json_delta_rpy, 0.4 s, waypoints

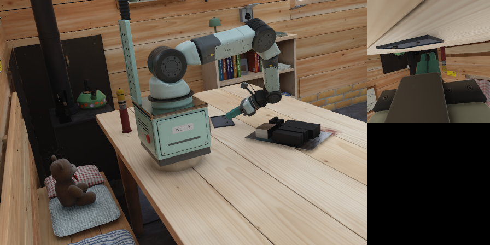R 347 213 47, -67 58 -47, -63 -77 -6, 6. Camera -417 -1296 622, 32 89 -33, 92 -37 -11

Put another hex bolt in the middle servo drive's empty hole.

{"arm": {"position": {"x": 24.5, "y": -56.6, "z": 46.3}, "rotation": {"roll": 7.4, "pitch": -15.3, "yaw": 22.1}, "grip": 0.00}}
